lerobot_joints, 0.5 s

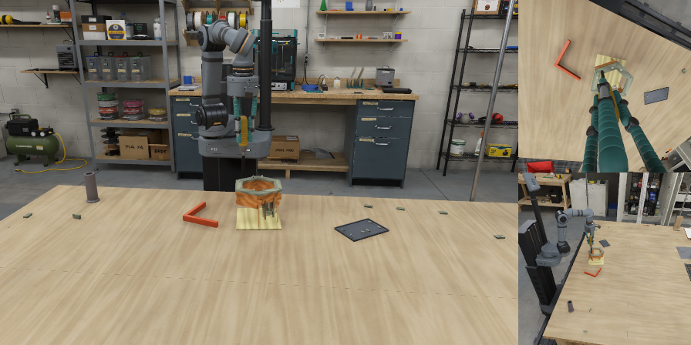R joints 6 -41 -1 103 -29 94 125, 437 132 278, 1 0 -100, -88 47 -1, 31. Torso joints 681. Base. Camera 1678 296 595, -94 -8 -33, -9 100 0
{"j1.pos": 6.3, "j2.pos": -40.8, "j3.pos": -1.0, "j4.pos": 102.5, "j5.pos": -28.5, "j6.pos": 93.8, "j7.pos": 124.6, "grip.pos": 24, "t1.pos": 680.8, "forward.pos": 0.0, "left.pos": 0.0, "turn_left.pos": 0.0}

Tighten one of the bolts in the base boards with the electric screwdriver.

{"j1.pos": 6.3, "j2.pos": -40.8, "j3.pos": -0.8, "j4.pos": 104.1, "j5.pos": -27.6, "j6.pos": 91.5, "j7.pos": 125.6, "grip.pos": 16, "t1.pos": 680.7, "forward.pos": 0.0, "left.pos": 0.1, "turn_left.pos": 0.0}
